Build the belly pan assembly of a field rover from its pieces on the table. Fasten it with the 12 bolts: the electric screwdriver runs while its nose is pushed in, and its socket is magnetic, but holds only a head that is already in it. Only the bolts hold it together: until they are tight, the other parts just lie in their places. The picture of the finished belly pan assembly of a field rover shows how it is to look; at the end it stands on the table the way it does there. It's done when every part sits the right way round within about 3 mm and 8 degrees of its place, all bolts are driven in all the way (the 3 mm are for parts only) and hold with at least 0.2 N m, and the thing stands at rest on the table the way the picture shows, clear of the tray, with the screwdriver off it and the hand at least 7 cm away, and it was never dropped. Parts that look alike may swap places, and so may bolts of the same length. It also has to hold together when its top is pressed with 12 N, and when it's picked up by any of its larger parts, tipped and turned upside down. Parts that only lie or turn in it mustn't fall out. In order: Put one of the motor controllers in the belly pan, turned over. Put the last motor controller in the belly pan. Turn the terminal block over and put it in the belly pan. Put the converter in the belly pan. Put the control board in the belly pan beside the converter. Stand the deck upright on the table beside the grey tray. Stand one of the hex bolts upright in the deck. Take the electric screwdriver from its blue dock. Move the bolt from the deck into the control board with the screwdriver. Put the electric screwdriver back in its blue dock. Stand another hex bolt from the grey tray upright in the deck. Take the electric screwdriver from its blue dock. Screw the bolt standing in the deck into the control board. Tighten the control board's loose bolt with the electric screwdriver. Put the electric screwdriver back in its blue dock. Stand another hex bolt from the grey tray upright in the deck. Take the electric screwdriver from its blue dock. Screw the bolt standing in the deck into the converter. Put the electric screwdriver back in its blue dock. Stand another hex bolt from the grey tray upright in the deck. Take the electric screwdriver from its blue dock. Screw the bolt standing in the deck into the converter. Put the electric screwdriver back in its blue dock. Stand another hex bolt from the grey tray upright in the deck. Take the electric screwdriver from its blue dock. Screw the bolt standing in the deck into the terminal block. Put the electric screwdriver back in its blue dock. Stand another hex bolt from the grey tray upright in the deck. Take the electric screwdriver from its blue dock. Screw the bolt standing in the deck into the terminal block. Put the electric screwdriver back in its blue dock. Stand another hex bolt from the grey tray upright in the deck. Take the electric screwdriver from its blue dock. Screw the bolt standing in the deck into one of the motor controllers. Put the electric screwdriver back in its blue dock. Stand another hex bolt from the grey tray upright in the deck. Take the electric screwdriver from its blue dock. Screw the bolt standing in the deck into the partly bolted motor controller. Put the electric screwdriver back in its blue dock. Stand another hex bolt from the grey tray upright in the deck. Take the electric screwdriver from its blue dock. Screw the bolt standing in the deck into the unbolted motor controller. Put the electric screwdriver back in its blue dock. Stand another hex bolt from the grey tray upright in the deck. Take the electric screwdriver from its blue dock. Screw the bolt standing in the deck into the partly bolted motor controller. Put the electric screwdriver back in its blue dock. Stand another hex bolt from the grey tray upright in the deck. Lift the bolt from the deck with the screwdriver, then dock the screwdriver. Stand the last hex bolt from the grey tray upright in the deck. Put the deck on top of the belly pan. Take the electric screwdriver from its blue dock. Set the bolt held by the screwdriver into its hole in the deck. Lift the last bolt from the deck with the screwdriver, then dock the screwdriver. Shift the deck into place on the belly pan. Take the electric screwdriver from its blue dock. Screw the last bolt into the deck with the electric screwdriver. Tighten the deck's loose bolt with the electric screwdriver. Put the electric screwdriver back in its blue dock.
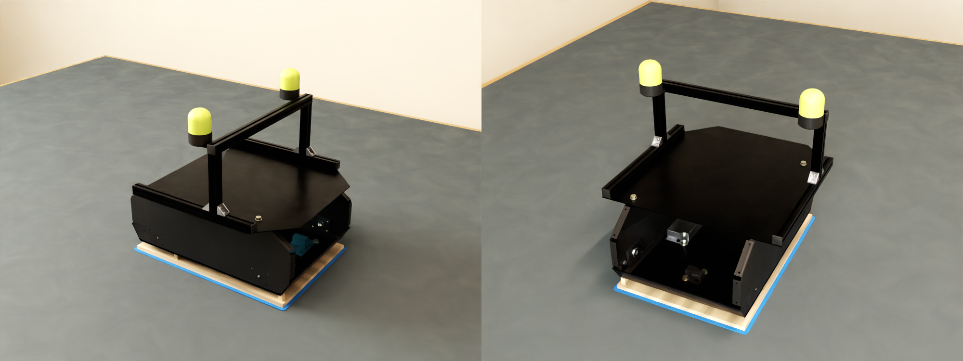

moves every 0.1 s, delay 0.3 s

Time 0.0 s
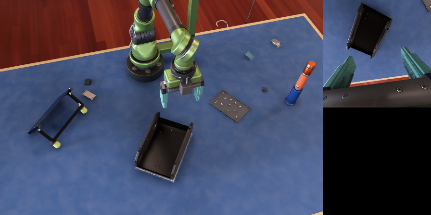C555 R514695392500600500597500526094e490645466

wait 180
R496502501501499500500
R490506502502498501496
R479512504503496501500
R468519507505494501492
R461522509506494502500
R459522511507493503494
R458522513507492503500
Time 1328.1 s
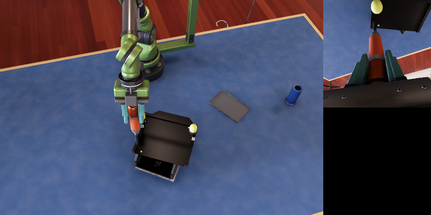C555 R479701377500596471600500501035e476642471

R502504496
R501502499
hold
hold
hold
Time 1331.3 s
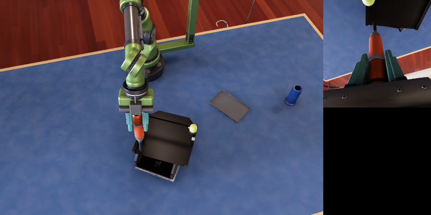C555 R482704374500596472600500501035e475644467

hold
R499499501
hold
hold
hold
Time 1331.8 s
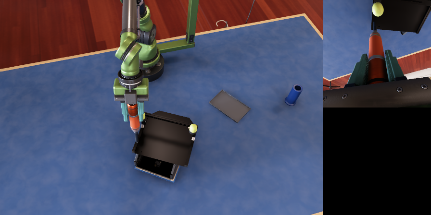C555 R478701380500596471600500501035e476642474

hold
hold
hold
hold
hold
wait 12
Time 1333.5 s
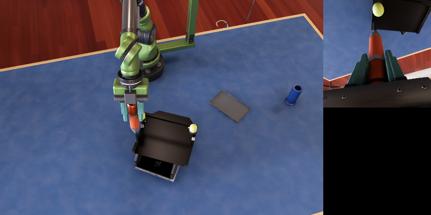C555 R478701380500596471600500501035e476642474

hold
hold
hold
hold
hold
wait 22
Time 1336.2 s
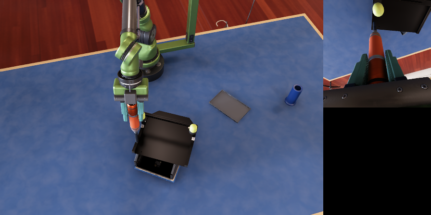C555 R478701380500596471600500501035e476642474

hold
hold
hold
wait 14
R502499500
R507497500497499500500
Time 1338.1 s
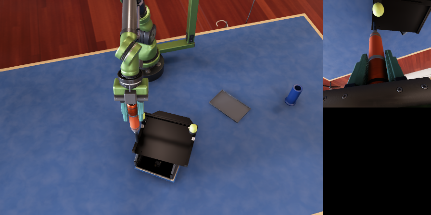C555 R478701380500596471600500501035e476642474

R516495501493497500500
R529492503489495499500
R540490504486493499500
R546488505483492499500
R549487506483491498500
R550488506484491497500
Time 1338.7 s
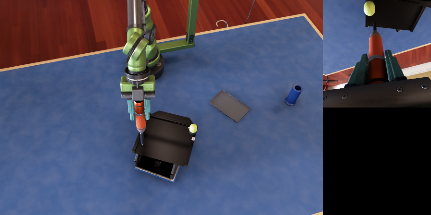C555 R485699380502592462600500505035e479640480

R550489507485491497500
R550492509487490497500
R550495512490489497500
R548497516494489498500
R547498519497489499500
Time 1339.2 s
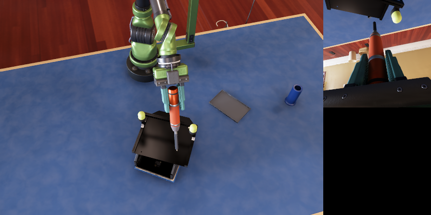C555 R512693383514576436598500521035e484639494

R546500521499489500500
R546501523501489500500
R545502524502488501500
R544503525502488501500
R544503526503489502500
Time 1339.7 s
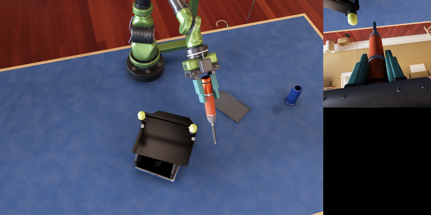C555 R539692392530568433591501541035e485639498

R544502527504489502500
R544503526504488502500
R544505525503488503500
R544505526503489503500e504504466
R544504527503489503500
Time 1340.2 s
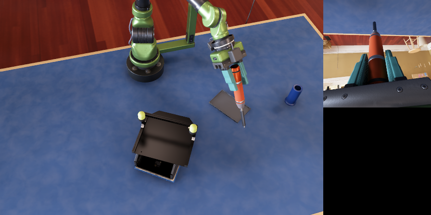C555 R563694406541573445580500560035e486639492

R543503526503488503500
R544504527503488503500
R543504525503489503500
R544504526503489503500
R543505526503488504500
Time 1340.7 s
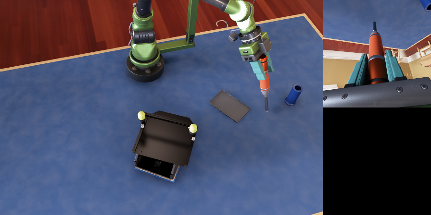C555 R585696419546578458567501574035e490642474

R542505526503488504500
R542505526502489504500
R542505526502489504500
R539507524502489504500
R533511520502491503500
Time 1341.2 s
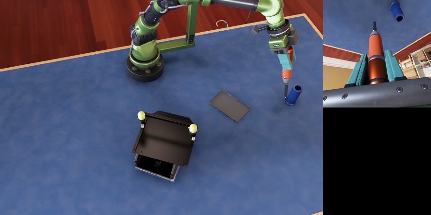C555 R611700435546585475547500588035e508651461

R523517514501494502500
R514521508500496502500
R509522503501498503500
R507522498502500504500
R509521496502500506500
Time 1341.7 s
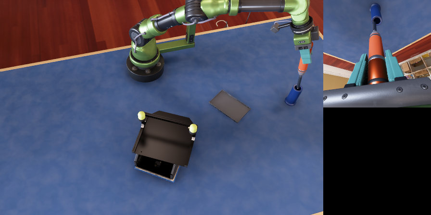C555 R630706447543589486531500595035e529664462

R512518495502500508500
R510514497502500507500
R508511498501500504500
R506509498501501503500
R504510500
